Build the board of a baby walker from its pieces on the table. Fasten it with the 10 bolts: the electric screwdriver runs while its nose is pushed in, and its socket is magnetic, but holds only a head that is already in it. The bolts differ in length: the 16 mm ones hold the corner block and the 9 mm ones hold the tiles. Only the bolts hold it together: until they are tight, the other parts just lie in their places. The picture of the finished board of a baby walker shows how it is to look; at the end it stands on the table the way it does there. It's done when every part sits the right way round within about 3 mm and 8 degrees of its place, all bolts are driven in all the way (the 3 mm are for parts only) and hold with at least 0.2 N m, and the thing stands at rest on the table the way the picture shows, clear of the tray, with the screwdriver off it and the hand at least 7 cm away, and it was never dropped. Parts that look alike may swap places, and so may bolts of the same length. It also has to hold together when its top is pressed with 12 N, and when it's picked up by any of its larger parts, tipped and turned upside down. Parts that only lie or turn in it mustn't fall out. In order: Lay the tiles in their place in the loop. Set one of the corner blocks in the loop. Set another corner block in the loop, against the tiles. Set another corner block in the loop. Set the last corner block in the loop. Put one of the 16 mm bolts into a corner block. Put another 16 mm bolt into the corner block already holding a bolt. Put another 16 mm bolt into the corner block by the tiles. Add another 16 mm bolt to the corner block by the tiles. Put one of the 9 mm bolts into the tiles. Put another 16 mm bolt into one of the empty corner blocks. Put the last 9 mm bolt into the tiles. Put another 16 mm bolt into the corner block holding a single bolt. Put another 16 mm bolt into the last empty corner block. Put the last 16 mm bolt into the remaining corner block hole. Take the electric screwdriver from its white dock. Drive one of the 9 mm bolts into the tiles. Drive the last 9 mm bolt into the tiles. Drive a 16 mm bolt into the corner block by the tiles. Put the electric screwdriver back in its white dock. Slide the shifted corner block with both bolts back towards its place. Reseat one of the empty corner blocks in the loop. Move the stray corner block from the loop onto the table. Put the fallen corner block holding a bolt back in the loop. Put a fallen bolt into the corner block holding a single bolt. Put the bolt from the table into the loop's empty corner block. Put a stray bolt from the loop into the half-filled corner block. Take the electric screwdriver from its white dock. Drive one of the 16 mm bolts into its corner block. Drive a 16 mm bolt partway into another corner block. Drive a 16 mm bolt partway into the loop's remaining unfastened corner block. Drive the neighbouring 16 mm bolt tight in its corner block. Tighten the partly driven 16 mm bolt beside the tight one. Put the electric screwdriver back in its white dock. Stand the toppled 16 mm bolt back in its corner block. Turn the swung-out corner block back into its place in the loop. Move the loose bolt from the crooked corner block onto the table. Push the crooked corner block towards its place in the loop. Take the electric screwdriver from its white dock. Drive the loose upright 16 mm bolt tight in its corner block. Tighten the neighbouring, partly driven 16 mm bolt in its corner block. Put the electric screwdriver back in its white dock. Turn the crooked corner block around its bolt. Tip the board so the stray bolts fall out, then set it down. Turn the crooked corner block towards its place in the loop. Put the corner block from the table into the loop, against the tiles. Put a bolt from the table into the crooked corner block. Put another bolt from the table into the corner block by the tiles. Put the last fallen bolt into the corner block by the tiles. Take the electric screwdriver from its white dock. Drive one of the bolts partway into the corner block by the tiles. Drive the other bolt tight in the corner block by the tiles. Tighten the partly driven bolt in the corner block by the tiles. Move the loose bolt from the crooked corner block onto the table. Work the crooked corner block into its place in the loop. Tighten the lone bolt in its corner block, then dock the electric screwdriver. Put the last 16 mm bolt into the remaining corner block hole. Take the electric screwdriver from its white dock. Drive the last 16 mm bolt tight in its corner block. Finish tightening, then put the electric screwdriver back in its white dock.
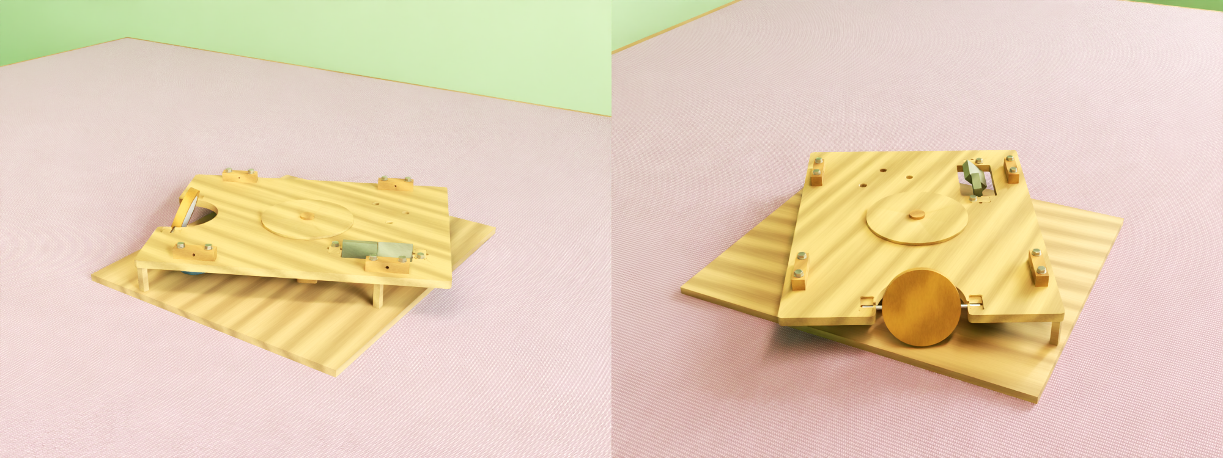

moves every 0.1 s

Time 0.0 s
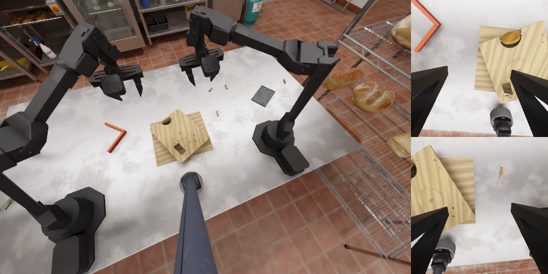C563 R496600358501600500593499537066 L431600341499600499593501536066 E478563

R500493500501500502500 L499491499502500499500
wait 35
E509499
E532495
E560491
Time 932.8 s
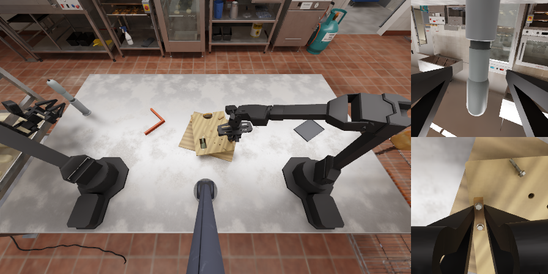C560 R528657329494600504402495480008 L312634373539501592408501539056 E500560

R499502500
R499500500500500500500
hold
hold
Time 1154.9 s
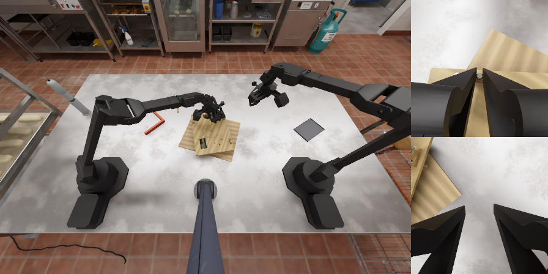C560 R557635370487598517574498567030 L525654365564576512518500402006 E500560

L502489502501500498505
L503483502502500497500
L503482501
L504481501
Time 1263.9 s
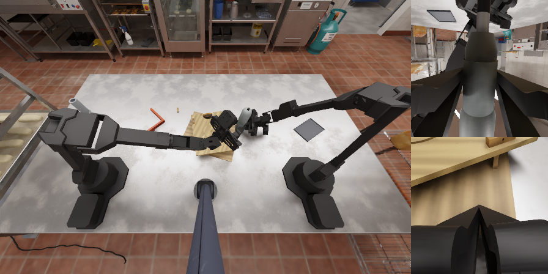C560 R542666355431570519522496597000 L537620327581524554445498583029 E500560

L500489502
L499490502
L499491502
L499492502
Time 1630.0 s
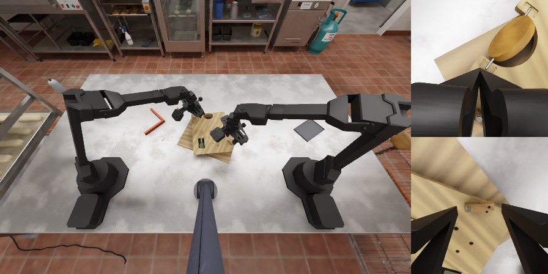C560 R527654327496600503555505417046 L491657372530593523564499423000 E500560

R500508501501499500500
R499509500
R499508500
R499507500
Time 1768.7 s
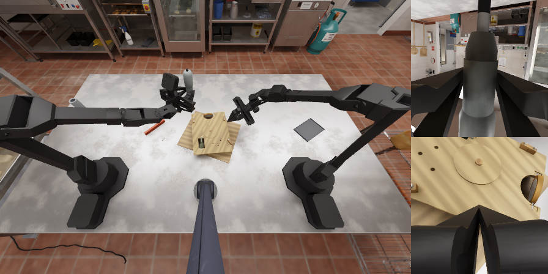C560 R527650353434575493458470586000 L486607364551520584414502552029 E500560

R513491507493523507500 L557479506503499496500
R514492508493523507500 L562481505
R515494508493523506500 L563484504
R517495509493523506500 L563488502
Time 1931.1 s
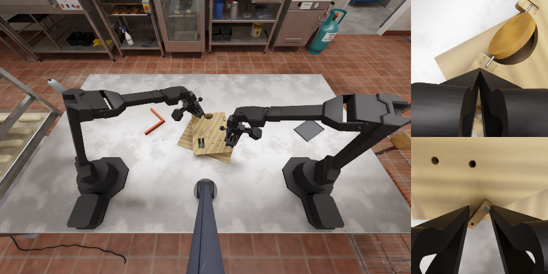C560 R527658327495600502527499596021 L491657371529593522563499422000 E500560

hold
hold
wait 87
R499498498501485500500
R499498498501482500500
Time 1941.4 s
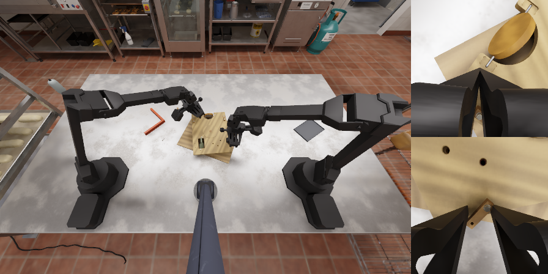C560 R527658327495600501506499600023 L491657371529593522563499422000 E500560

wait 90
R499498499502486500500
R499498499502484500500
R500498499502481500500
R500498499502478500500
R500498499502475500500
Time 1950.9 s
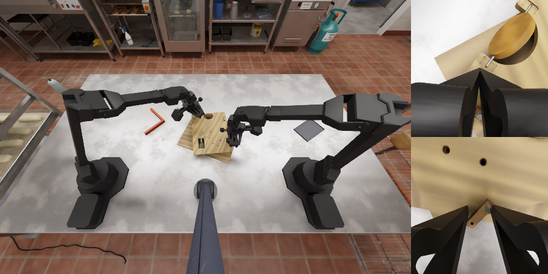C560 R527659327495600501506499600023 L491657371529593522563499422000 E500560

R500498499502472500500
R501498499502470500500
R501498499502468500500
R500498497501479500500
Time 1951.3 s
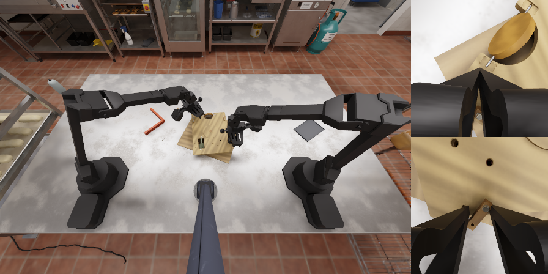C560 R527659328495600501487498599020 L491657371529593522563499422000 E500560

hold
hold
hold
R500498494500492500500
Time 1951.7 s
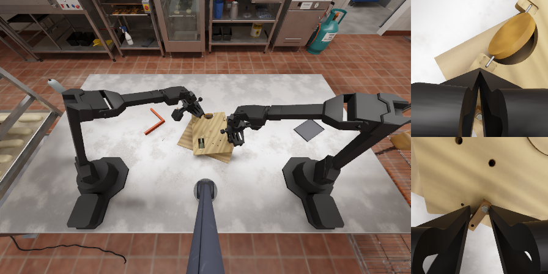C560 R527659328494600501480498598019 L491657371529593522563499422000 E500560

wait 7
R500498494500491500500
R500498494500488500500
R500498494500485500500
R500498494500482500500
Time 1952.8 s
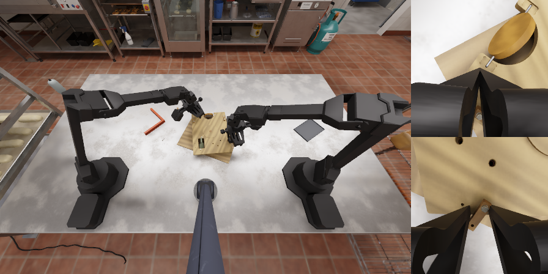C560 R527659328494600501480498598019 L491657371529593522563499422000 E500560

R500498494500480500500
R500498494500482500500
R500497494499485500500
R500497493499486500500
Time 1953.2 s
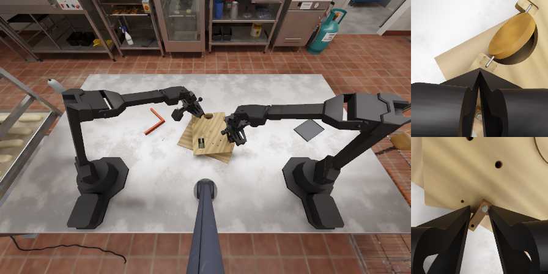C560 R528659329494600501464497593015 L491657371529593522563499422000 E500560

R499497492499488500500
hold
L496511496
hold
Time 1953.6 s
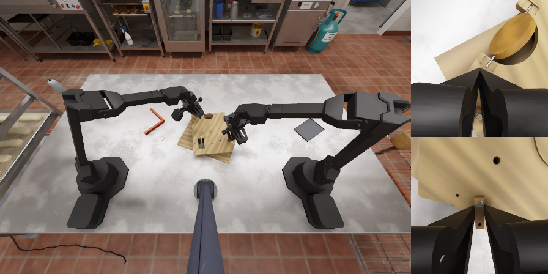C560 R528659330494600501458496591008 L491657371529593522563499422000 E500560

hold
hold
hold
hold
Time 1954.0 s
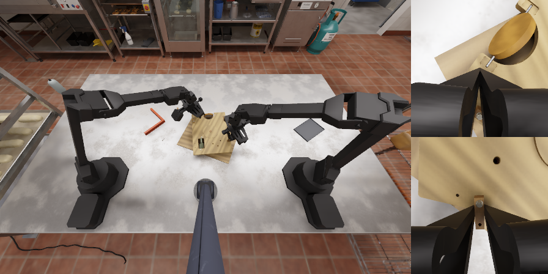C560 R528659330494600501458496591008 L491657371529593522563499422000 E500560

hold
hold
hold
hold
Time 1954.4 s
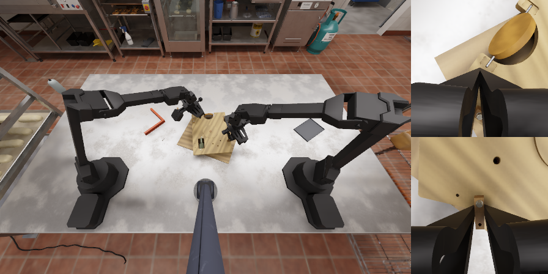C560 R528659330494600501458496591008 L491657371529593522563499422000 E500560

hold
hold
hold
hold
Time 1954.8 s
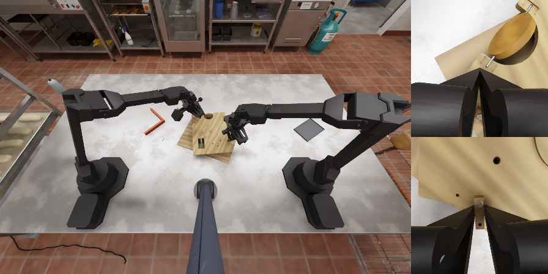C560 R528659330494600501458496591008 L491657371529593522563499422000 E500560

hold
hold
hold
hold
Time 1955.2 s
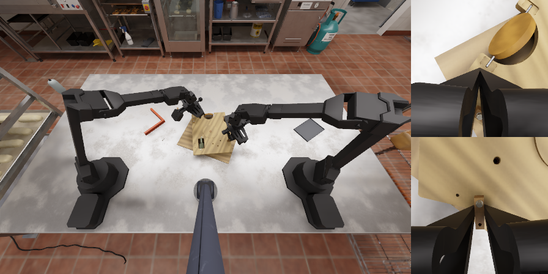C560 R528659330494600501458496591008 L491657371529593522563499422000 E500560

hold
hold
hold
hold
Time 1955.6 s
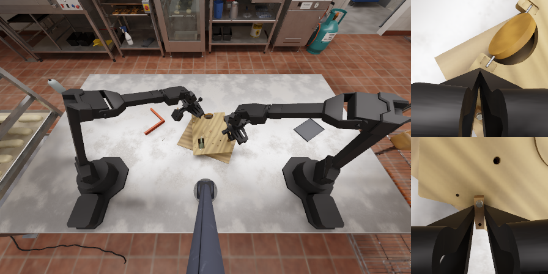C560 R528659330494600501458496591008 L491657371529593522563499422000 E500560

hold
hold
hold
hold
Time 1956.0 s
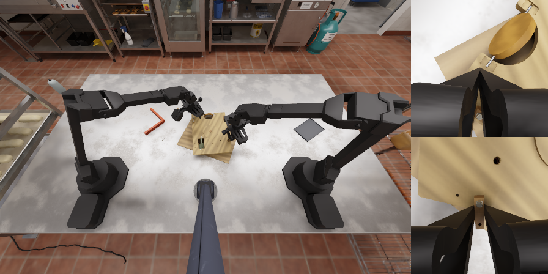C560 R528659330494600501458496591008 L491657371529593522563499422000 E500560

hold
hold
hold
hold
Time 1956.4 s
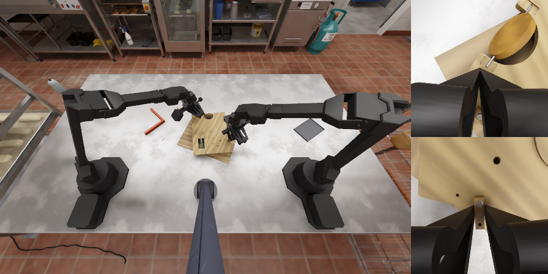C560 R528659330494600501458496591008 L491657371529593522563499422000 E500560

hold
hold
hold
hold
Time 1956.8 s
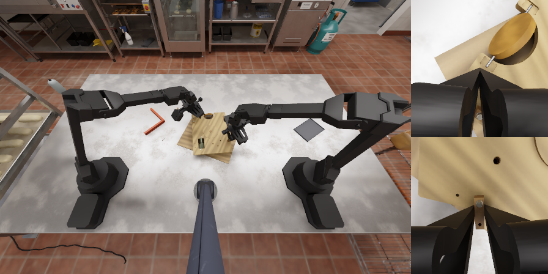C560 R528659330494600501458496591008 L491657371529593522563499422000 E500560

hold
hold
hold
hold
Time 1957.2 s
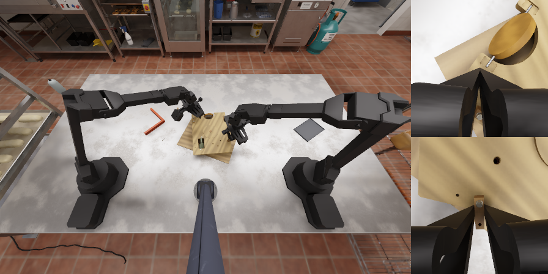C560 R528659330494600501458496591008 L491657371529593522563499422000 E500560

hold
hold
hold
hold
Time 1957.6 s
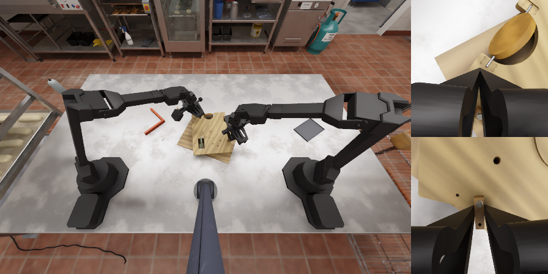C560 R528659330494600501458496591008 L491657371529593522563499422000 E500560

hold
hold
hold
hold
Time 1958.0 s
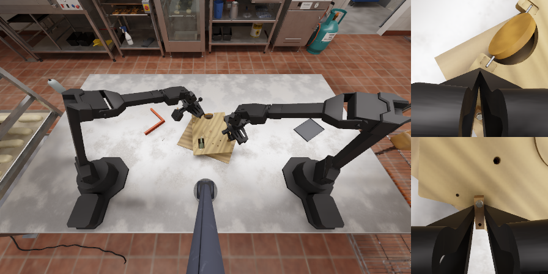C560 R528659330494600501458496591008 L491657371529593522563499422000 E500560

hold
hold
hold
hold
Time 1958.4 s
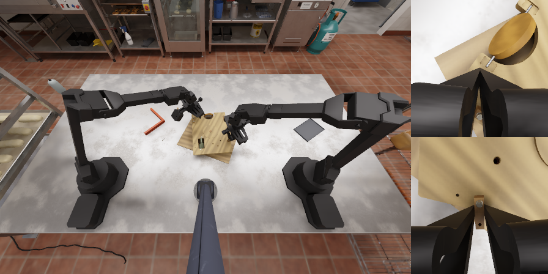C560 R528659330494600501458496591008 L491657371529593522563499422000 E500560

hold
hold
hold
hold
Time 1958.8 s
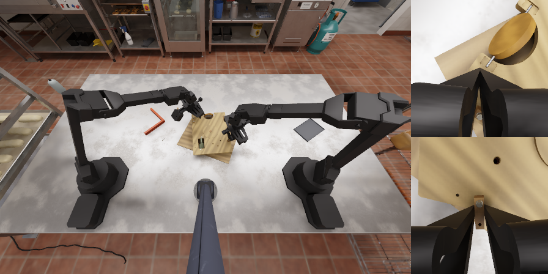C560 R528659330494600501458496591008 L491657371529593522563499422000 E500560

hold
hold
hold
hold
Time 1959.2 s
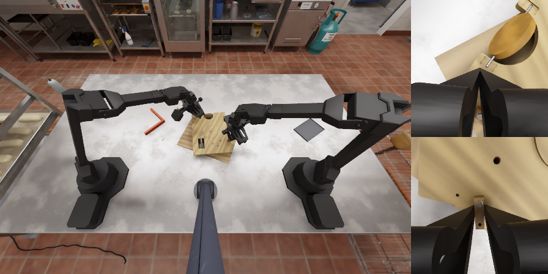C560 R528659330494600501458496591008 L491657371529593522563499422000 E500560

hold
hold
hold
hold
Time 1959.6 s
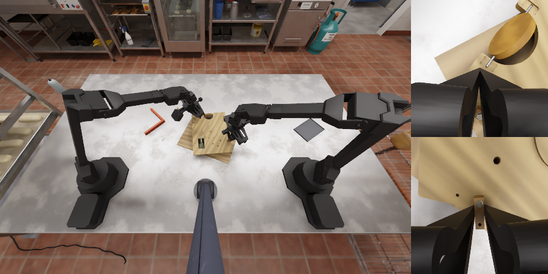C560 R528659330494600501458496591008 L491657371529593522563499422000 E500560

hold
hold
hold
hold
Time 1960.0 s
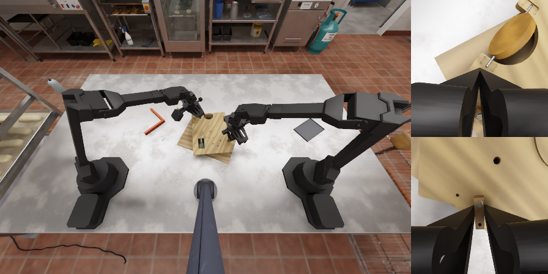C560 R528659330494600501458496591008 L491657371529593522563499422000 E500560

hold
hold
hold
hold
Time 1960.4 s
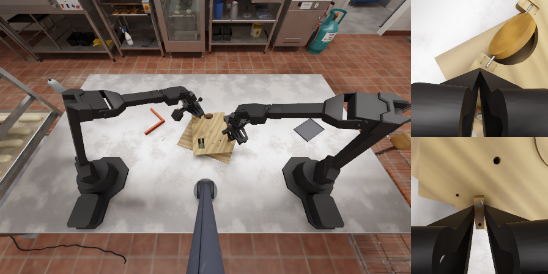C560 R528659330494600501458496591008 L491657371529593522563499422000 E500560

hold
hold
hold
hold
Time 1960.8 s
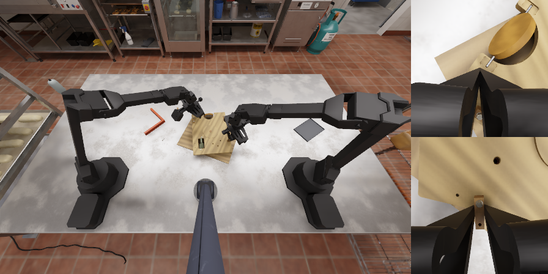C560 R528659330494600501458496591008 L491657371529593522563499422000 E500560

hold
hold
hold
hold
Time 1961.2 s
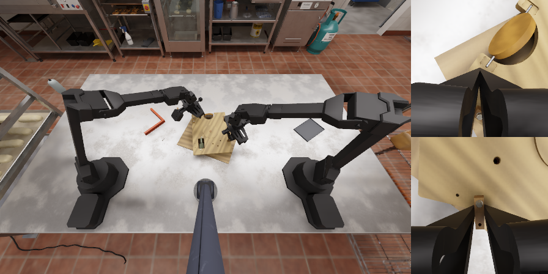C560 R528659330494600501458496591008 L491657371529593522563499422000 E500560

hold
hold
hold
hold
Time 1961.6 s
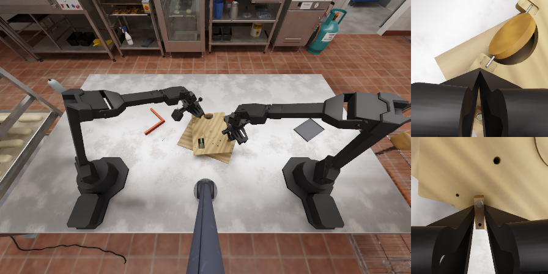C560 R528659330494600501458496591008 L491657371529593522563499422000 E500560

hold
hold
hold
hold
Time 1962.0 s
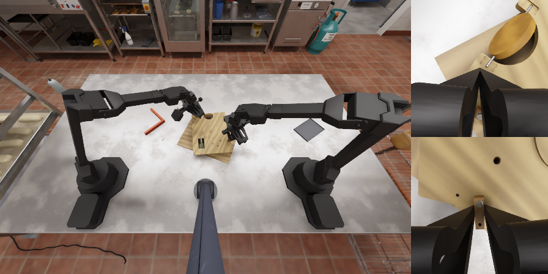C560 R528659330494600501458497591008 L491657371529593522563499422000 E500560

hold
hold
hold
hold
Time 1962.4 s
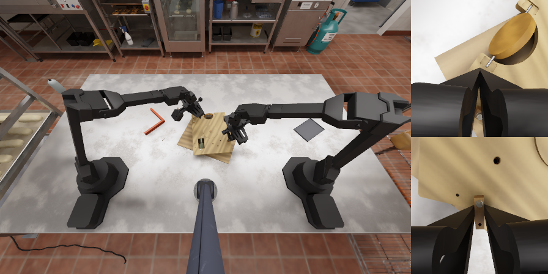C560 R528659330494600501458497591008 L491657371529593522563499422000 E500560

hold
hold
hold
hold
